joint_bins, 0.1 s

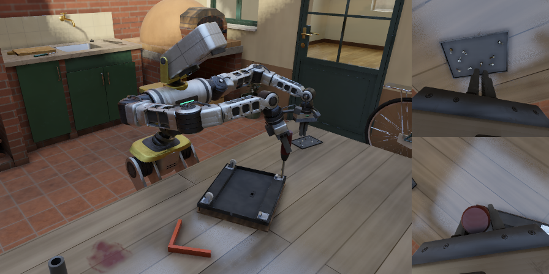R joints 98 -5 -86 68 -93 72 -156, 498 162 190, 27 34 -90, 78 -63 -1, 35. L joints 51 96 -66 82 -84 76 -49, 310 607 42, 0 -1 -100, -56 -83 0, 7. Torso joints 311. Base. Camera 1088 -811 748, -66 62 -43, 68 73 1

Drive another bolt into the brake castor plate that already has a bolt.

128 128 128 129 128 128 129 58 128 128 128 128 128 128 128 20 128 128 128 128
